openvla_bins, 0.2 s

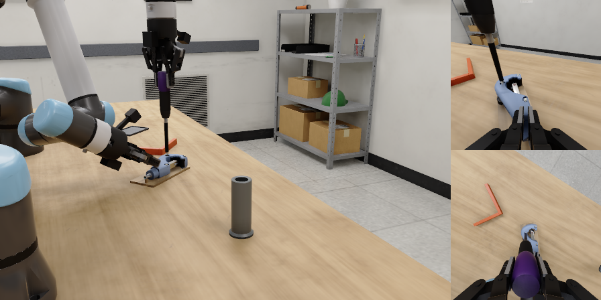R -159 -188 1161, 1 96 29, 79 17 -58, 34. L -189 26 1118, 63 34 70, 68 21 -71, 6. Camera 1163, 0 -96 -29

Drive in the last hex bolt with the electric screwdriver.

128 129 128 128 128 128 1 128 128 128 128 128 128 24
